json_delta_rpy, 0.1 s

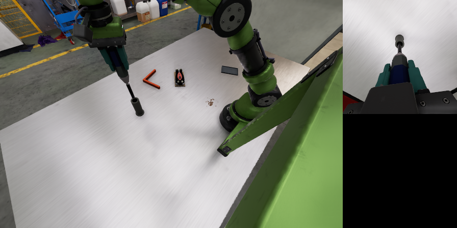R 399 333 295, 0 -1 -100, -57 -82 0, 34. Camera 29 451 532, 38 -38 -84, -70 -71 0

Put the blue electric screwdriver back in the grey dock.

{"arm": {"position": {"x": -0.3, "y": -0.3, "z": -3.5}, "grip": 0.00}}
